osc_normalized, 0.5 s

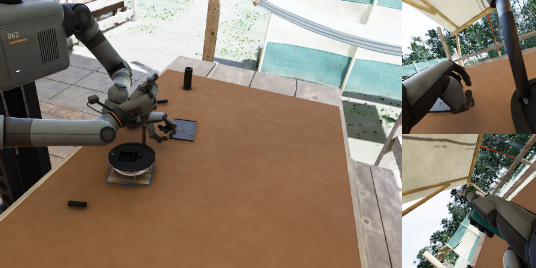R 507 100 1040, -36 88 31, 93 31 19, 0, tips 71 94 78, 24 39 86, 6 33 78, -12 29 72. L 556 167 810, 66 12 -74, -53 -63 -57, 1, tips 17 -34 107, 25 -59 109, 6 -43 75, -13 -40 67. Base. Camera 1068 -659 1478, -36 76 -55, 87 49 10

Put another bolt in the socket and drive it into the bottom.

[0.002, -0.017, -0.009, 0.000, 0.000, 0.000, 1.00, 0.000, 0.000, 0.000, 0.000, 0.000, 0.000, 0.000, 0.000, 0.000, 0.000, 0.000, 0.000, 0.000, 0.000, 0.000, 0.000, 0.000, 0.000, 0.98, 0.000, 0.000, 0.000, 0.000, 0.000, 0.000, 0.000, 0.000, 0.000, 0.000, 0.000, 0.000, 0.000, 0.000, 0.000]
